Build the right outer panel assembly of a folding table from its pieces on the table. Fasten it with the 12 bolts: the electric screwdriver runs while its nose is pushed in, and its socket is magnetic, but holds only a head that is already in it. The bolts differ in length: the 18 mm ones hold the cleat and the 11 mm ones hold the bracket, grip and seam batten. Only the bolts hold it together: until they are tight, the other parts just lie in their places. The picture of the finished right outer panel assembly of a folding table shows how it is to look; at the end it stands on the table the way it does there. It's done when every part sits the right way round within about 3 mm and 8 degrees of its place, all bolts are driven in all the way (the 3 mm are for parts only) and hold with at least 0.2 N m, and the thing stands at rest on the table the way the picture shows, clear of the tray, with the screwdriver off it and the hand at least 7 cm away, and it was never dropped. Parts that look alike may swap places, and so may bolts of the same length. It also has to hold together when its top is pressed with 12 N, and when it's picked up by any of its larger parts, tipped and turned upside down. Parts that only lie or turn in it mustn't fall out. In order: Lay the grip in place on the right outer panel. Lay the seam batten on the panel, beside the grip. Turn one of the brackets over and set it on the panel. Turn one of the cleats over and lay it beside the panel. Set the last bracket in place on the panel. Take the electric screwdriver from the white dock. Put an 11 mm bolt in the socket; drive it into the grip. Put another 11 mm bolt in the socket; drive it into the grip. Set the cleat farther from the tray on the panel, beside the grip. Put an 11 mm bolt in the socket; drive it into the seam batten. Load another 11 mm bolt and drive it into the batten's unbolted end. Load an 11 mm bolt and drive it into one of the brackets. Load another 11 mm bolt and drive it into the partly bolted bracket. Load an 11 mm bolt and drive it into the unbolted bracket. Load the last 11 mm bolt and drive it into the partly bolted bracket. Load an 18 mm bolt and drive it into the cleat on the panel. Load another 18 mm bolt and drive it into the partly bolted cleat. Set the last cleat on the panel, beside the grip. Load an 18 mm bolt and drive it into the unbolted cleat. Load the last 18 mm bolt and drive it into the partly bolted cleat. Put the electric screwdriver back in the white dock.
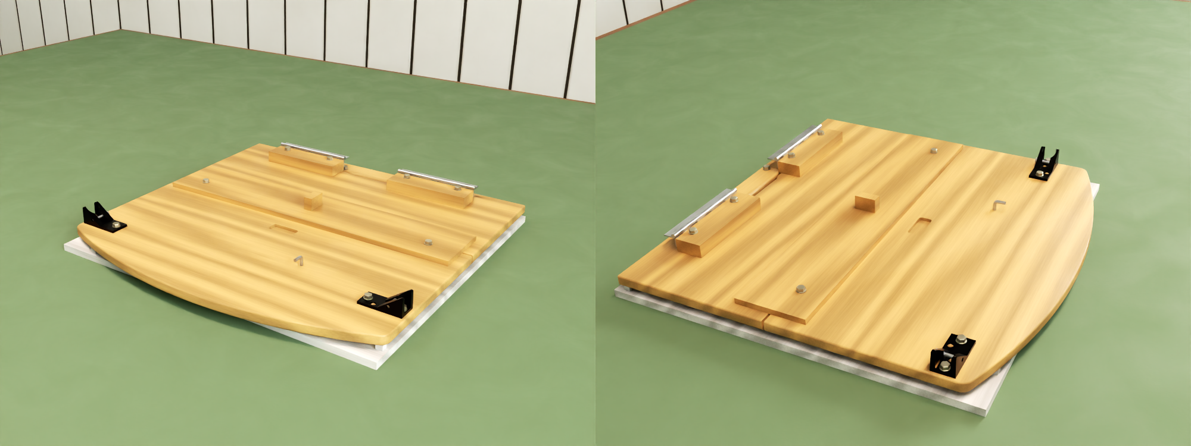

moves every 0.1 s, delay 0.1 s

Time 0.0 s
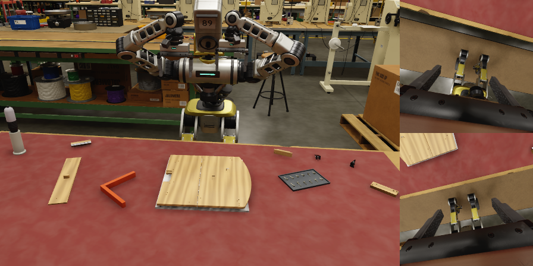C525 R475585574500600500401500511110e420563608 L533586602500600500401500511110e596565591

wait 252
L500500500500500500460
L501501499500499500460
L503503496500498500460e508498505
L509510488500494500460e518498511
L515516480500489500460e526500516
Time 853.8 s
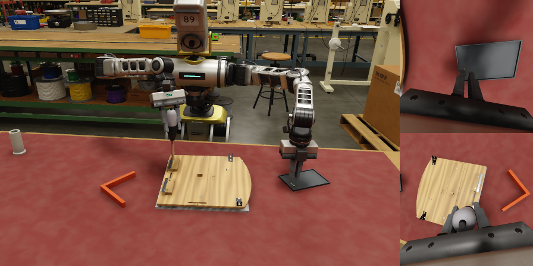C525 R477611498517590460408500462033e410573560 L579648484500600501600500501009e594584553

L500501500500500500500
hold
hold
hold
hold
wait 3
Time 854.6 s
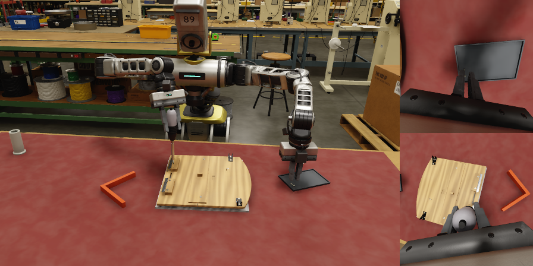C525 R477611498517590460408500462033e410573560 L579649483500600500600500501009e594584553

hold
hold
hold
hold
hold
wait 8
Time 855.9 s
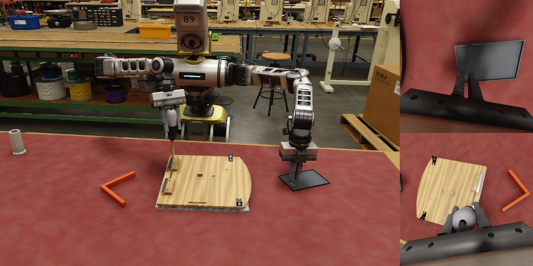C525 R477611498517590460408500462033e410573560 L579649483500600500600500501009e594584553

hold
hold
hold
hold
hold
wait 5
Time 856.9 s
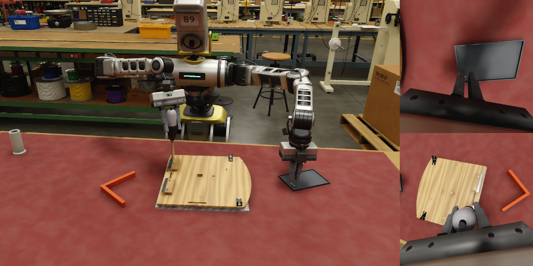C525 R477611498517590460408500462033e410573560 L579649483500600500600500501009e594584553

hold
hold
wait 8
R500501500
R500504500
R500505500
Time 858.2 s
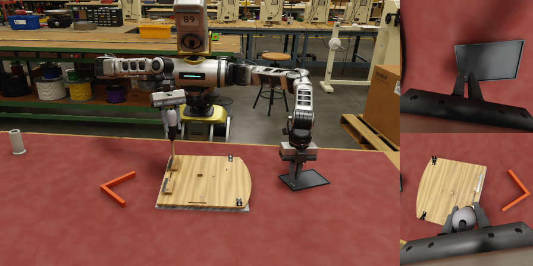C525 R477611498517590460408500462033e410573560 L579649484500600500600500501009e594584553

R500505500
R500504500
R500503500
hold
R500501500
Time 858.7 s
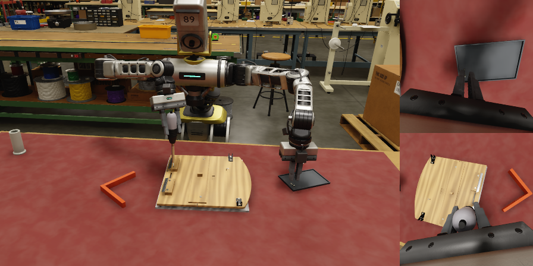C525 R477614498517590460408500462033e409574560 L579649483500600500600500501009e594584553

R500501500
R500502500
hold
R499503500
hold
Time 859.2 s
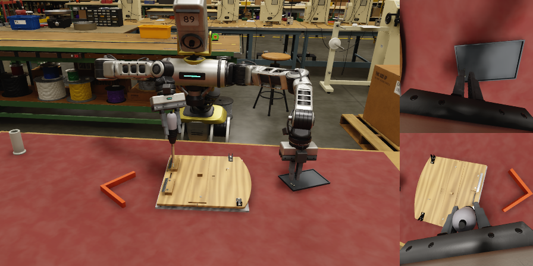C525 R477614498517590460408500462033e409574560 L579649484500600500600500501009e594584553

hold
hold
R500503500500500501500
hold
hold
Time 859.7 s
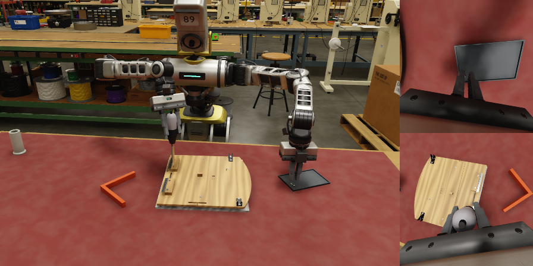C525 R477614498517590460408500462033e409575560 L579649484500600500600500501009e594584553

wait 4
R499500500
R499498500
hold
hold
hold
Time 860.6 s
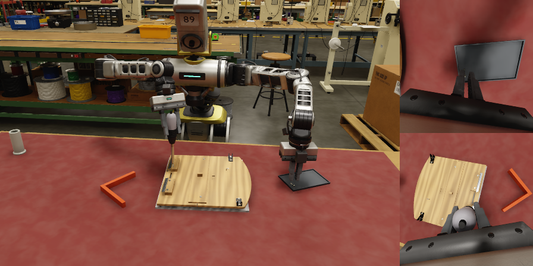C525 R477614498516590460408500462033e409574560 L579649483500600500600500501009e594584553

R500499500
R500500500
R500501500
hold
R500501500
R500501500
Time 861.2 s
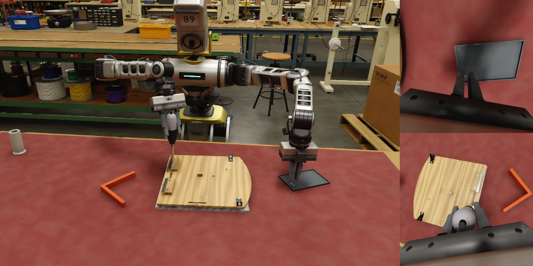C525 R477615498516590460408500462033e409575560 L579649483500600500600500501009e594584553

hold
R500500500
hold
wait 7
R500501501
R500502501
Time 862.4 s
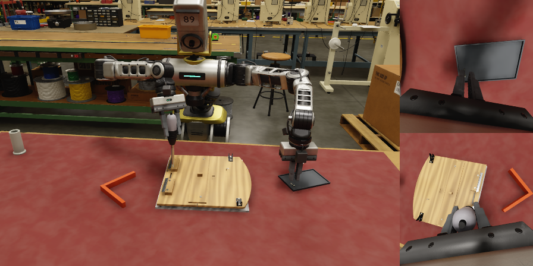C525 R477615497516590460408500462033e409575560 L579649483500600500600500501009e594584553

R500503500
R500502500
R500501500
hold
hold
hold
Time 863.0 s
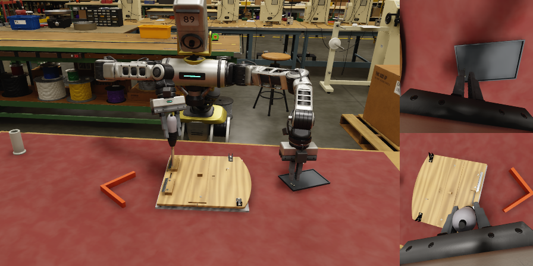C525 R477617498516590460408500462033e409575560 L579649483500600500600500501009e594584553

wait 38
R500501500
R500505500
R500507500
R500508500
R500507500
R499507500
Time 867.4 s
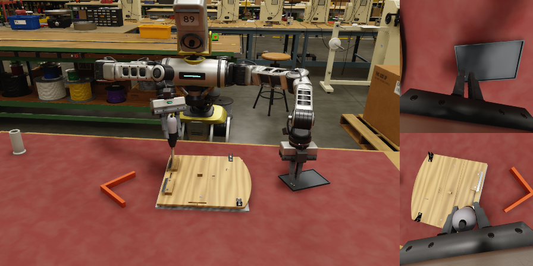C525 R477618498516590460408500462033e409576560 L579649484500600500600500501009e594584553

hold
R500507499 L500500500
R500508499
hold
hold
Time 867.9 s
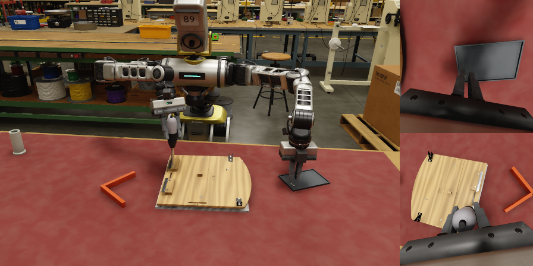C525 R477618498516590460408500462033e409576560 L579649484500600500600500501009e594584553

hold
hold
Re499508499
R500508500
hold
